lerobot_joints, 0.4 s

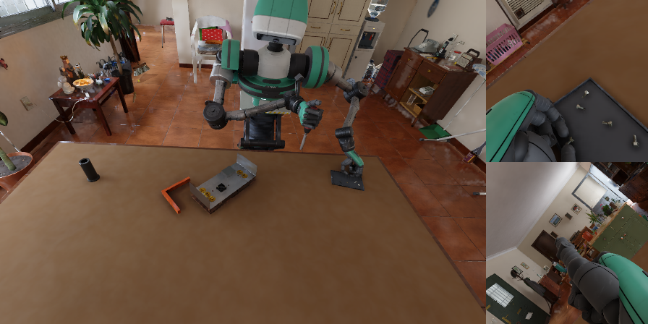R joints 66 12 -77 118 149 77 -19, 478 164 1128, 56 82 9, 82 -57 12, 0, tips 66 94 80, 21 36 68, 5 32 58, -11 29 54, -27 36 67. L joints -22 63 3 125 -163 74 -71, 401 404 759, 21 -15 -97, -41 -91 6, 2, tips 17 -34 107, 18 -60 108, 6 -43 74, -10 -40 66, -21 -40 60. Torso joints 229. Base. Camera 1157 -175 1515, -74 5 -68, 1 100 7
{"right_j1.pos": 65.7, "right_j2.pos": 12.1, "right_j3.pos": -77.1, "right_j4.pos": 117.5, "right_j5.pos": 148.7, "right_j6.pos": 77.0, "right_j7.pos": -19.5, "right_grip.pos": 0, "right_thumb_x.pos": 65.8, "right_thumb_y.pos": 94.3, "right_thumb_z.pos": 79.7, "right_index_x.pos": 21.4, "right_index_y.pos": 36.1, "right_index_z.pos": 68.2, "right_middle_x.pos": 5.3, "right_middle_y.pos": 31.6, "right_middle_z.pos": 57.7, "right_ring_x.pos": -11.4, "right_ring_y.pos": 29.2, "right_ring_z.pos": 53.9, "right_little_x.pos": -27.1, "right_little_y.pos": 35.7, "right_little_z.pos": 67.4, "left_j1.pos": -21.7, "left_j2.pos": 63.5, "left_j3.pos": 2.6, "left_j4.pos": 124.6, "left_j5.pos": -163.1, "left_j6.pos": 73.9, "left_j7.pos": -70.8, "left_grip.pos": 2, "left_thumb_x.pos": 17.1, "left_thumb_y.pos": -34.3, "left_thumb_z.pos": 106.5, "left_index_x.pos": 18.4, "left_index_y.pos": -59.8, "left_index_z.pos": 107.5, "left_middle_x.pos": 5.9, "left_middle_y.pos": -43.2, "left_middle_z.pos": 74.0, "left_ring_x.pos": -9.7, "left_ring_y.pos": -40.0, "left_ring_z.pos": 66.2, "left_little_x.pos": -21.2, "left_little_y.pos": -39.5, "left_little_z.pos": 59.7, "t1.pos": 229.1, "forward.pos": 0.0, "left.pos": 0.0, "turn_left.pos": 0.0}

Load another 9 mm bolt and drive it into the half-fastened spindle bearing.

{"right_j1.pos": 65.8, "right_j2.pos": 12.0, "right_j3.pos": -77.0, "right_j4.pos": 117.6, "right_j5.pos": 149.1, "right_j6.pos": 77.1, "right_j7.pos": -19.8, "right_grip.pos": 0, "right_thumb_x.pos": 64.0, "right_thumb_y.pos": 95.3, "right_thumb_z.pos": 79.7, "right_index_x.pos": 21.6, "right_index_y.pos": 37.3, "right_index_z.pos": 63.9, "right_middle_x.pos": 5.2, "right_middle_y.pos": 34.9, "right_middle_z.pos": 56.8, "right_ring_x.pos": -11.9, "right_ring_y.pos": 31.2, "right_ring_z.pos": 51.0, "right_little_x.pos": -28.0, "right_little_y.pos": 37.0, "right_little_z.pos": 64.9, "left_j1.pos": -21.2, "left_j2.pos": 63.2, "left_j3.pos": 1.6, "left_j4.pos": 124.3, "left_j5.pos": -163.8, "left_j6.pos": 73.7, "left_j7.pos": -70.6, "left_grip.pos": 2, "left_thumb_x.pos": 17.0, "left_thumb_y.pos": -34.1, "left_thumb_z.pos": 106.4, "left_index_x.pos": 18.2, "left_index_y.pos": -59.4, "left_index_z.pos": 108.4, "left_middle_x.pos": 5.8, "left_middle_y.pos": -43.1, "left_middle_z.pos": 73.7, "left_ring_x.pos": -9.8, "left_ring_y.pos": -40.0, "left_ring_z.pos": 66.0, "left_little_x.pos": -21.1, "left_little_y.pos": -39.5, "left_little_z.pos": 59.7, "t1.pos": 229.1, "forward.pos": 0.0, "left.pos": -0.1, "turn_left.pos": 0.0}
